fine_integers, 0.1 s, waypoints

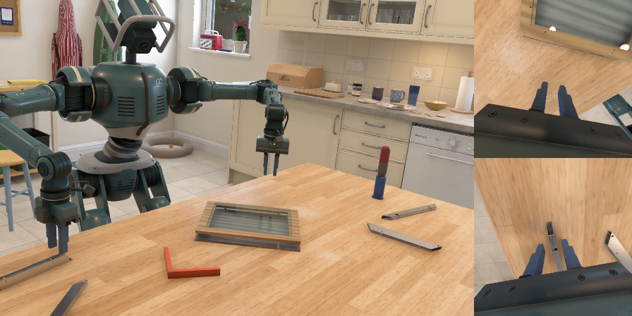R 469 -406 54, 0 0 -100, 96 29 0, 34. L 436 333 133, 1 0 -100, -69 -73 0, 22. Base. Camera 1543 -730 614, -74 61 -28, 62 78 7
46933,-40617,5358,18675,25222,19,3377,43570,33302,13284,-29171,11595,-69,2169,0,0,0

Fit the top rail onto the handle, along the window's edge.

46895,-40543,2927,18615,25284,146,3377,43567,33298,13284,-29280,11449,49,2169,8,3,0
